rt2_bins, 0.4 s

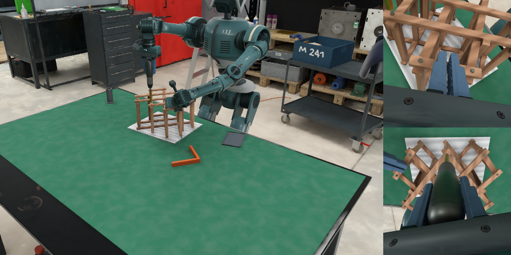R 576 -63 346, 0 0 -100, 33 -94 0, 34. L 539 52 186, -47 -72 -52, -83 55 -1, 4. Base. Camera 1646 1099 821, -69 -57 -44, -64 76 1

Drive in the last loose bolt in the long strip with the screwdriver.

0 130 97 131 128 128 128 254 128 128 129 128 128 128 239 128 128 128
